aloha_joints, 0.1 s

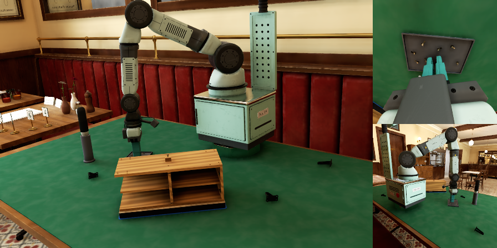R joints 38 54 -1 121 6 5 1, 300 -271 23, 0 0 -100, -71 -70 0, 10. Camera 1178 846 573, -69 -66 -30, -67 74 -8
[0.667, 0.941, -0.012, 2.109, 0.105, 0.092, 0.015, 0.10]

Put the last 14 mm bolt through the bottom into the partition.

[0.668, 0.952, -0.011, 2.104, 0.105, 0.085, 0.015, 0.11]
